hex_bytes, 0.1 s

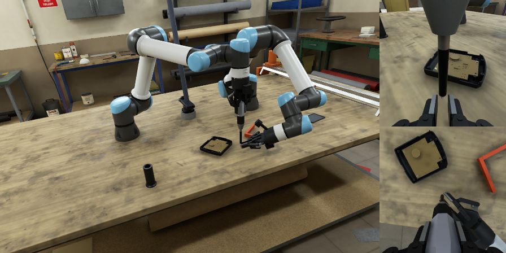R 191 443 1026, 1 100 -1, 88 -1 48, 32. L 215 629 1019, -87 42 24, 27 -1 96, 14. Camera 684, -4 45 89, 100 9 0

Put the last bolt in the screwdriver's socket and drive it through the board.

8217DE7F4800800800BF4800800800800800800D60
